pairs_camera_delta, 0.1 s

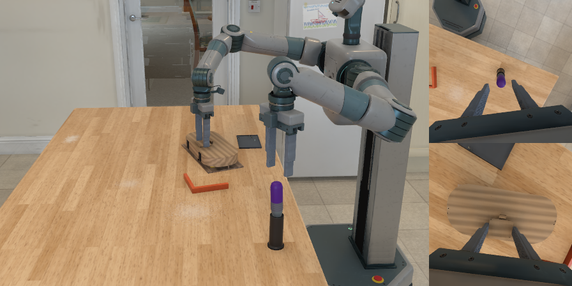R -47 -8 2043, 1 93 36, 38 33 -86, 66. L 174 64 1371, 2 93 36, 53 30 -79, 64. Base. Camera 1562, -1 -93 -36

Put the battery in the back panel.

R: position x=+0 y=+3 z=+1 grip=-7 | L: position x=+0 y=+0 z=+0 | base forward=+0 left=+0 turn_left=+0.0
